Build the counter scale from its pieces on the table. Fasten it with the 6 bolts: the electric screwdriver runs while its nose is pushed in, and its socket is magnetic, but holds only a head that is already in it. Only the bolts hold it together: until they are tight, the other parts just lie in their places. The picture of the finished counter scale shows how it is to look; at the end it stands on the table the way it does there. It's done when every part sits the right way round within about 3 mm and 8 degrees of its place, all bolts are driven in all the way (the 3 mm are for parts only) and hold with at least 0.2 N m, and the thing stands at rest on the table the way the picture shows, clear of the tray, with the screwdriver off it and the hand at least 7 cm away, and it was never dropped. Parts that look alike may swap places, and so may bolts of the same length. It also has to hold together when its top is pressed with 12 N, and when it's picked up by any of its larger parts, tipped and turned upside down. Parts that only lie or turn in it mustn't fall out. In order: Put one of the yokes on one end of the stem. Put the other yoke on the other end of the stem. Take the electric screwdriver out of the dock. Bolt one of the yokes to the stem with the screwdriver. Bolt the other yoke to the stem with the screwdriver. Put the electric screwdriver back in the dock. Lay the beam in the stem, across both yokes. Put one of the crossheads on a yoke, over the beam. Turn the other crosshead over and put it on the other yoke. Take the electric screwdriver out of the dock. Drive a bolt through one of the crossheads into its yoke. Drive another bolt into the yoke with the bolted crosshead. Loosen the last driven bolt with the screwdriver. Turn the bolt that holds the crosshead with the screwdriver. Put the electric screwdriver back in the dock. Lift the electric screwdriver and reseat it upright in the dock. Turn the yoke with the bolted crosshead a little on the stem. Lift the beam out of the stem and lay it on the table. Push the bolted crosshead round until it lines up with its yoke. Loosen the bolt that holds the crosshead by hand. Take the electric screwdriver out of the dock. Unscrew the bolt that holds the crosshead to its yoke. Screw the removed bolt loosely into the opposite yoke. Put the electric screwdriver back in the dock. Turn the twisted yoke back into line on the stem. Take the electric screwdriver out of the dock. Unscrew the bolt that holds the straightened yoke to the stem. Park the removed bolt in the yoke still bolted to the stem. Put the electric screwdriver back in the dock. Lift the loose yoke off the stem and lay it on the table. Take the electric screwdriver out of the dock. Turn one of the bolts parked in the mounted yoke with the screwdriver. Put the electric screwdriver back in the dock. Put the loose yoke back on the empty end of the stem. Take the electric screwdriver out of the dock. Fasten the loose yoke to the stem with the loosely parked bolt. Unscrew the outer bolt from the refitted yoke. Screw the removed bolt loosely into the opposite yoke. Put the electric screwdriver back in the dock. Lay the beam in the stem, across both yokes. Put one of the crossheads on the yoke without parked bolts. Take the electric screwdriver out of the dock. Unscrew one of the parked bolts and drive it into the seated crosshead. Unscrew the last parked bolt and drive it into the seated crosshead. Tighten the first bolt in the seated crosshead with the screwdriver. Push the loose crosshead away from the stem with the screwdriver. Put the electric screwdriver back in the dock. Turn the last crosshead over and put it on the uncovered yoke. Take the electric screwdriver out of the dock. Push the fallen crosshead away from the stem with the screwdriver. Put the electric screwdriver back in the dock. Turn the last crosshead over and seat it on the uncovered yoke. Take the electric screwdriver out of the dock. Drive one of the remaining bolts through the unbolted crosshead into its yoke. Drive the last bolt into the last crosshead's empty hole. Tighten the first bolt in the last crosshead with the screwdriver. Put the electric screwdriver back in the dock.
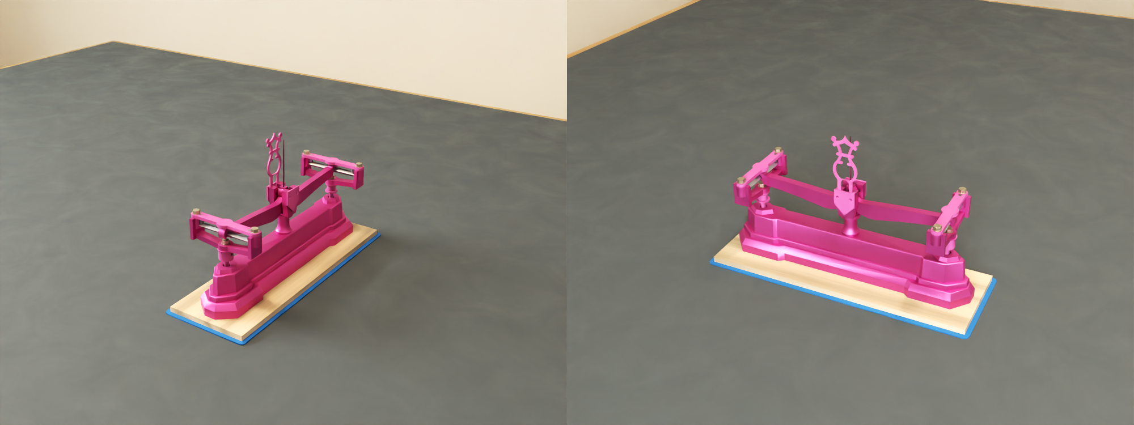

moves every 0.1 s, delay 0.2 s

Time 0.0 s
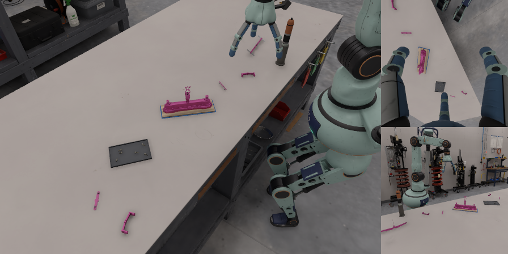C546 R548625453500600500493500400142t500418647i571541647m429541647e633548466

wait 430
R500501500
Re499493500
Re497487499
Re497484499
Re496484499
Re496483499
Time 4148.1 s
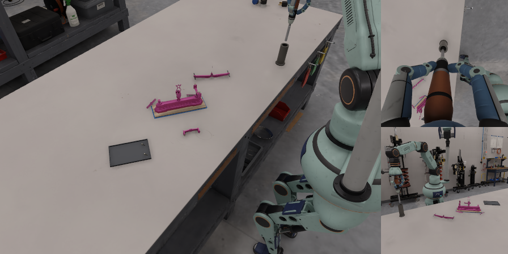C546 R610647560501600502540501409022t500474645i514507642m485507642e610564474

R500505500t499531482
R500505499t499531482
R500504499t499531482
R500504500t499531482
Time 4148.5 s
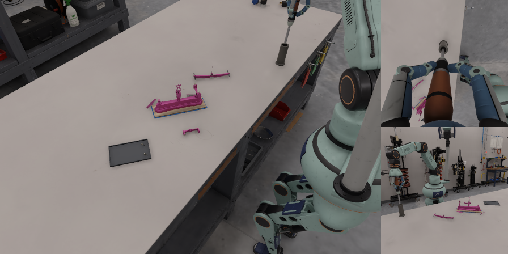C546 R610650560501600502540501409022t500474645i514507642m485507642e610565474

R501504500t499531482
R501504500t499531482
R500504500t499531482
R500505499t499531482
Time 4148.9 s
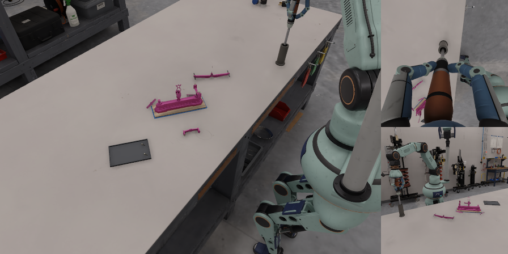C546 R610652560501600502540501409022t500474645i514507642m485507643e610566475

R500504499t499531482
R500503500t499531482
R500502500t499531482
R500501499t499531482
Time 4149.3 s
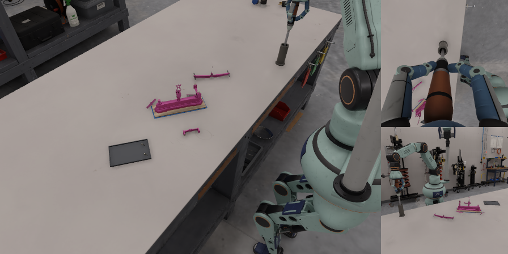C546 R610654559501600502540501409022t500474645i514507642m485507643e610566475

Rt499531482
R500499500t499531482
Rt499531482
Rt499531482m521482483
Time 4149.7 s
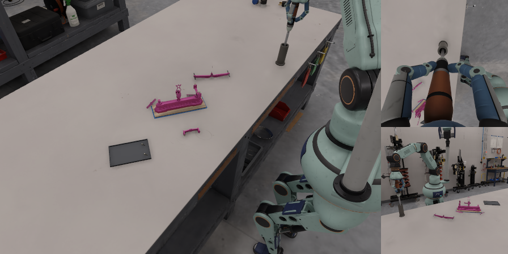C546 R610655559501600502540501409022t500474645i514507642m485507643e610566475

Rt499531482
Rt499531482
Rt499531482
R500501500t499531482
R500504500t499531482
R500509499t499531482
R500514499t499531482
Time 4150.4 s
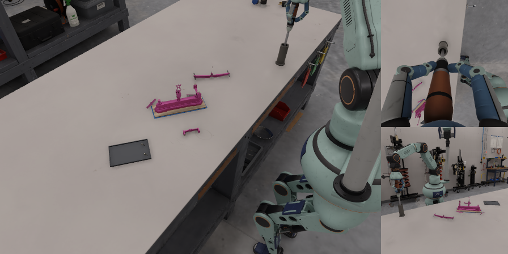C546 R610656559501600502540501409022t500474645i514507642m486507642e610566475

R501519500t499531482
R501524500t499531482
R500526500t499531482
R499523500t499531482
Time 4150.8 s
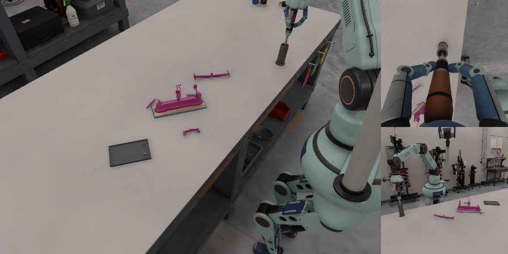C546 R610665559501600502540501408022t500474645i514507642m486507642e610569478

R500518499t499531482
R500511500t499531482
R500506500t499531482
Rt499531482
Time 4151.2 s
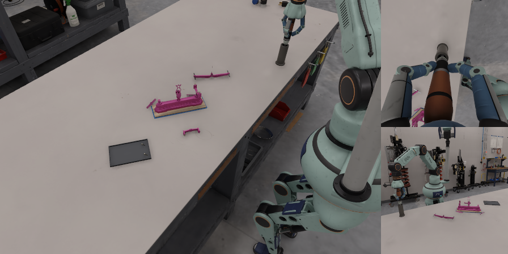C546 R610673559501600502540501408022t500474645i514507642m486507642e610572480

Rt499531482
Rt499531482
Rt499531482
Rt499531482
Rt499531482
Rt499531482
Rt499531482i481483484
R500500500t499531482
R499502500t499531482
R499504500t499531482
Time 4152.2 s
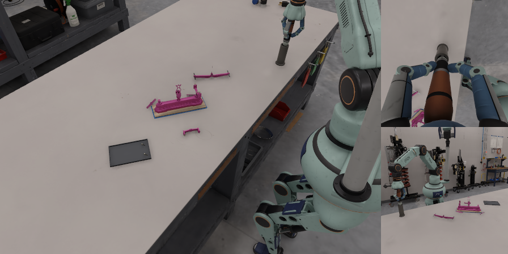C546 R610674559501600502540501409022t500474645i514507642m486507642e609572480

R500504500t499531482
R501504500t499531482
R500504500t499531483
R500504500t499530483
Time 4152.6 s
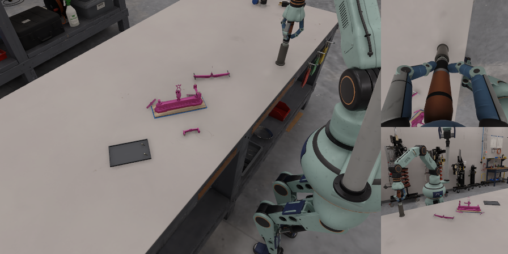C546 R610676559501600502540501409022t500474645i514507642m486507642e609573481

R500498499t499530484
Rt499530483
Rt499531483
Rt499531483
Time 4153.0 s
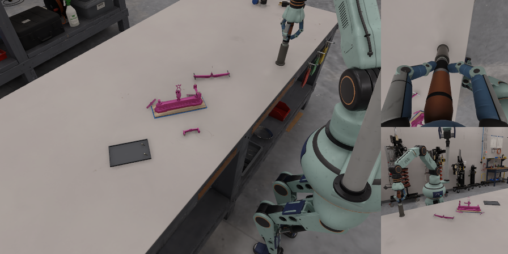C546 R610676559501600502540501409022t500474645i514506642m486507642e609573481

Rt499530483
Rt499530483
Rt499531483
Rt499531483
Rt499530483
R500500500t499524489i485488489m517487488
Rt500508497i495495497m506495497
Rt500499500i501500500m499500500
Rt500497500i502501500m497501500
Rt500496500i504502500m496502500
Rt500489500i515509502m485509502
Rt500489500i515510503m485510503
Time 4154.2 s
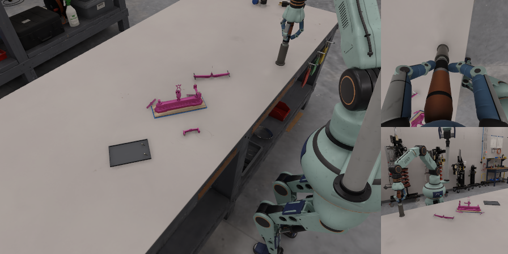C546 R610676559501600502540501409027t500471646i516508643m484508643e609573481

Rt500495501i512508503
hold
Rm498502501
Rt500501500i501501501
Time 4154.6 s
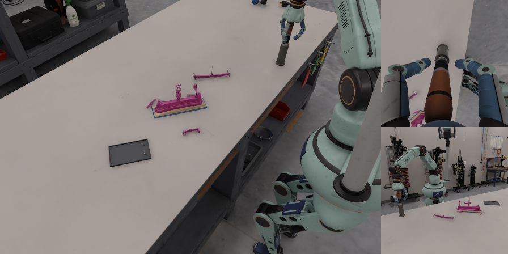C546 R610676559501600502540501409057t500461647i531517646m469518646e609573481

hold
Rm499500500
R500498499
R500494499
R500489500
R500484500
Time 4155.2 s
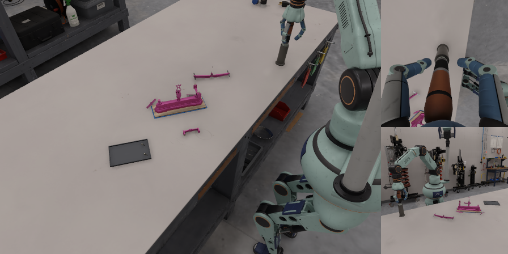C546 R610676559501600502540501409060t500462647i533519647m467519646e609572481

R500476500
R500469501
R500464500
R500461500
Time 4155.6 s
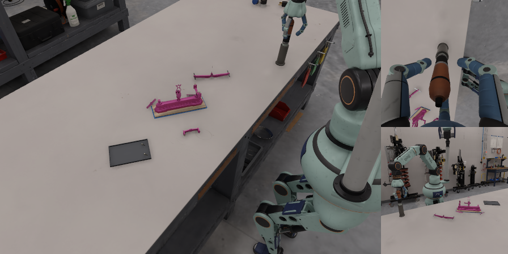C546 R610667559501600502540501409060t500462647i533519647m467519646e610569478

R500463500
R500469499
R500478499
R500486500
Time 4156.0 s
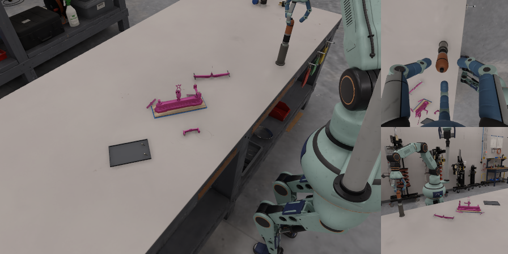C546 R610652559501600502540502409060t500462647i533519647m467519646e610565474

R500493500
hold
hold
hold
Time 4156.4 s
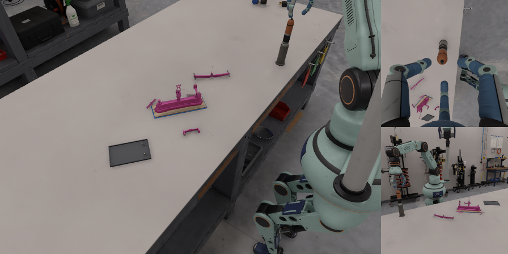C546 R610645559501600502540501409060t500462647i533519647m467519646e610564473

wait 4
Rt500497500i503502500m498502500
R498499499500497499500
R497498497500492499500t500495500i505503500m496503500
R494497494501484499500t500494500i506503500m494503500
R490496490502478498500
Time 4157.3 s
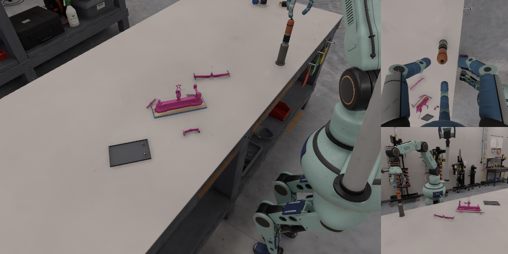C546 R609645559502600502544501410065t500459647i535520647m465520646e610563472

R484497486502473498500t500494500i506504500m494503500
R478500481500469498500i504503500
R473503476499467497500
R468506471498467498500
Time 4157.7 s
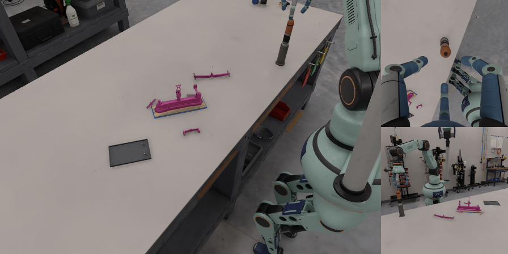C546 R604644554503600505573501431079t500452647i541524647m459524646e606558466

R466509467498467498500t500499500
R465510465497468498500
R464510465496469499500
R464512465496470499500
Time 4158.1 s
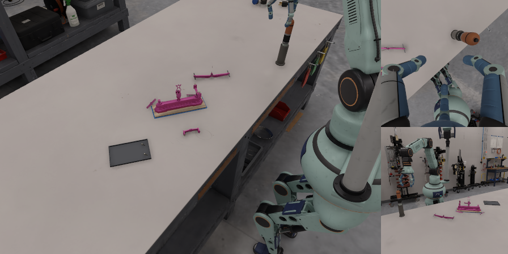C546 R590647540505600505597497476083t500451647i543525647m457524646e601552456

R465514465496470499500
R465515465496471499500
R466517465496472500500
R466518465496472500500
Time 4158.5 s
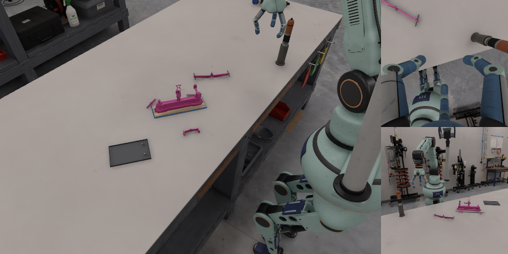C546 R576652526505600502598494517083t500450647i543525647m457525646e597550451

R464517465496472500500
R461517465496472500500
R461517466496472500500
R463516467496472500500
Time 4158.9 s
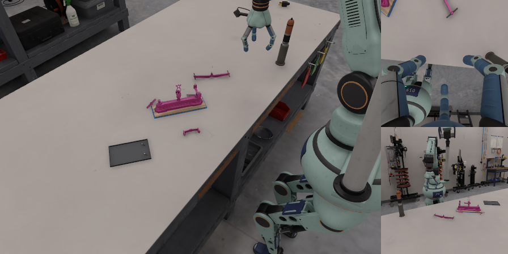C546 R559660508507600499578496562083t500450647i543525647m457525646e590550446

R464517465496472501500
R465518464496472501500
R465519465497472501500
R465521466497471502500
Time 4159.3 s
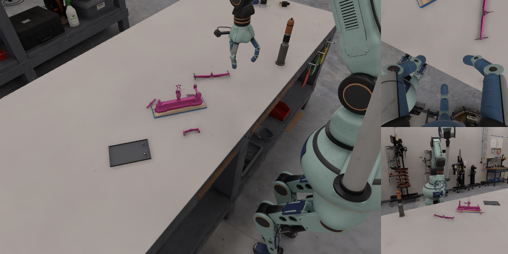C546 R543668493508600497545500589083t500450647i543525647m457525646e582552443

R466521466497471502500
R467520466497471502500
R466521466498470502500
R465522467498469502500
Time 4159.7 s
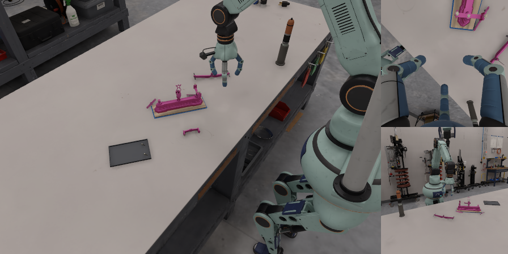C546 R528677477508600496502504600083t500450647i543525647m457525646e573557441

R466522468498469503500
R468522468498468503500
R470522470499468503500
R472523473499468504500
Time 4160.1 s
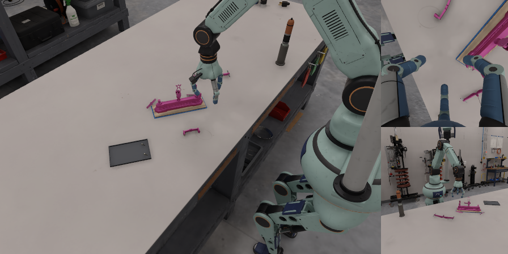C546 R513687463507600497455506589083t500450647i543525647m457525646e562563437

R475522477499467504500
R480521480500468504500
R485518485500472503500
R489514489500476503500
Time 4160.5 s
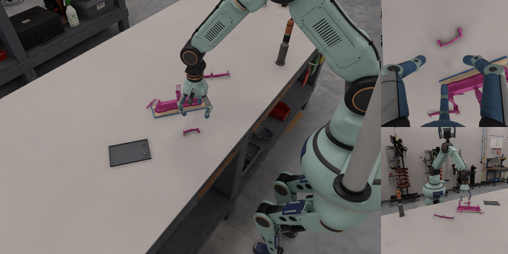C546 R501697451504600499417504556083t500450647i543525647m457525646e553570434

R493510493500482502500
R496506496500489501500
R499503499500495501500
R500501500
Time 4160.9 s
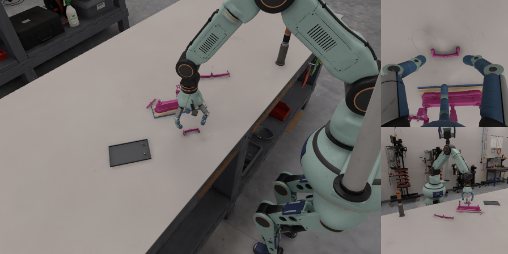C546 R496702447501600500404501526083t500450647i543525647m457525646e550573433

hold
hold
hold
hold
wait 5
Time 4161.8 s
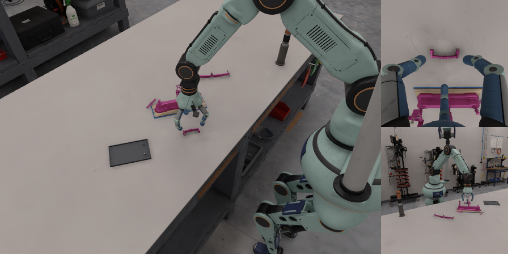C546 R496703447500600500403500524083t500450647i543525647m457525646e550573433

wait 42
R500501500
R500504500
R500507500
R500509501
R499510501
R499510501
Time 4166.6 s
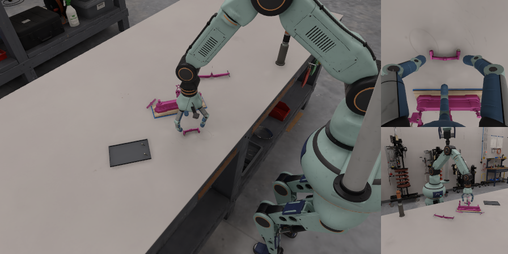C546 R496705447500600500403501524083t500450647i543525647m457525646e549574433

R499509501
R499506500
R500505500
R500504500
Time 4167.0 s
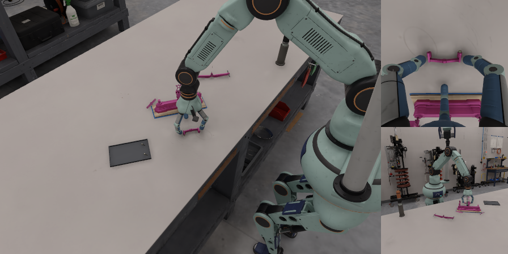C546 R496709447500600500403501524083t500450647i543525647m457525646e547577434

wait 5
Rm499501501
hold
hold
Rt500502500i497498500m503499500
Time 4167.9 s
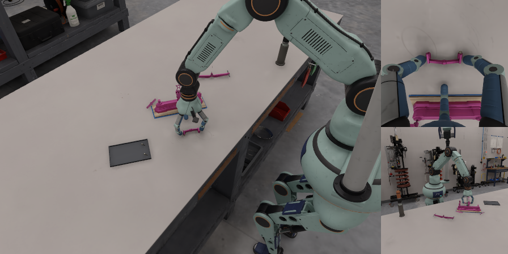C546 R496710447500600500403500524083t500450647i543525647m457524647e547578434

Rt500506499i492496499m508496499
Ri493496499m507496499
Rt500506499i493496499m508495499
Rt500500501i500500501m500500501
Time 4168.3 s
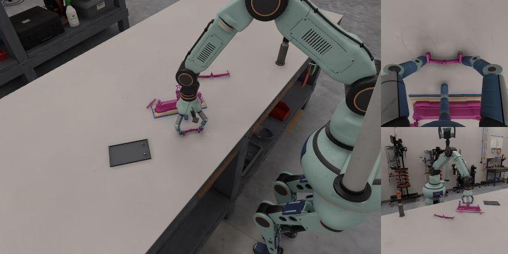C546 R496710447500600500403500524072t500455646i537522646m462522646e547578434

Rt500503500i496497500m502499500
Rt500505500i494495499m503499500
Rm504498499
R500501500t500507499i492494498m505497499
R500501499m505497499
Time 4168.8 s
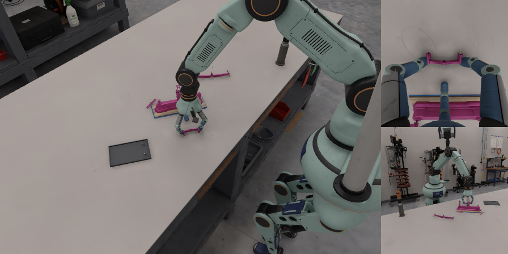C546 R496710447500600500403500524066t500456647i536522646m467519646e547578434

Ri493493499
R500501499
Ri495492499
R500500499
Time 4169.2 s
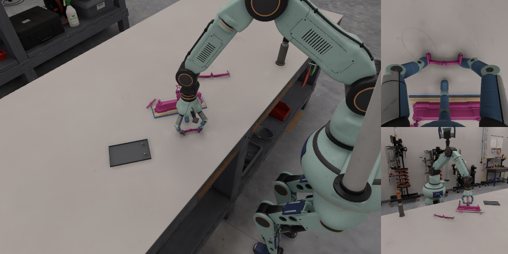C546 R496710447500600499403500524062t500457646i534522646m471517645e547578434

R500499500
R500498500
R500496500
R500495500i495492499
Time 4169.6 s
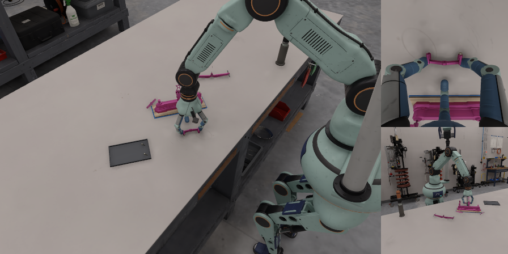C546 R496710447500600500403500524062t500457646i535522646m471517645e547578434

R500495500
R500494500
R500494500
R500494500
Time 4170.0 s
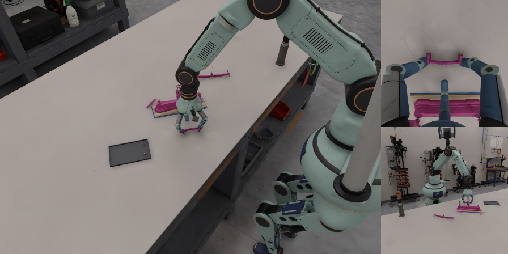C546 R496708447500600500403500524062t500457646i535522646m471517645e548577433

R500494499
R501496499
hold
hold
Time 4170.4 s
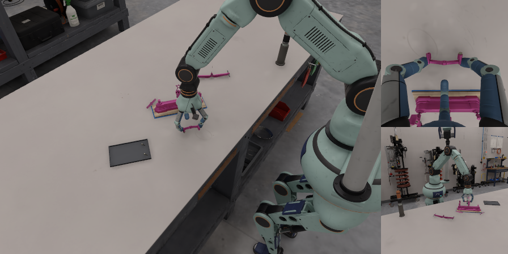C546 R496705446500600500403500524062t500457646i535522646m471517645e549575433

hold
Ri495491498
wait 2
Ri494492499
Rt500510498i490489497m504497499
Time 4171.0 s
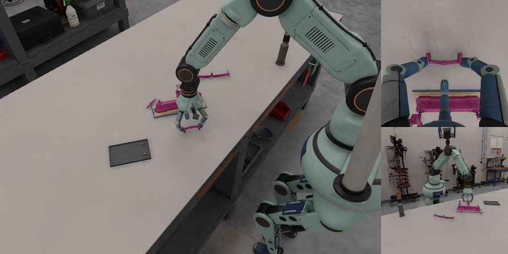C546 R496705446500600500403500524062t500457646i536521646m471517645e549575433

Rt500515497i483486495m511494497
Rt500517496i481484493m512493495
Rt500519496i481482493m511494496
Rm506497498
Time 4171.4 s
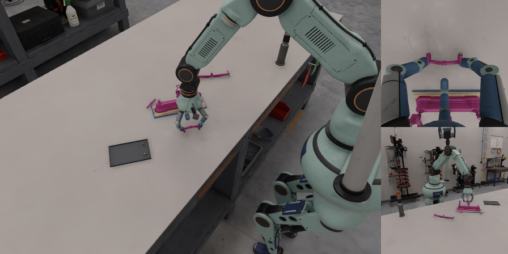C546 R496705446500600500403500524056t500458646i533522646m478513643e549575433

Ri485479493m502499500
Ri485478493
Ri486477493
hold
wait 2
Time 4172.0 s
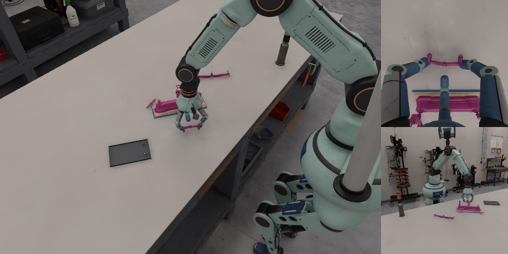C546 R496705446500600500403500524049t500459646i531524646m485509641e549575433

Ri486477493
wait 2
Ri486477493
Ri487477493
hold
Ri487477493
hold
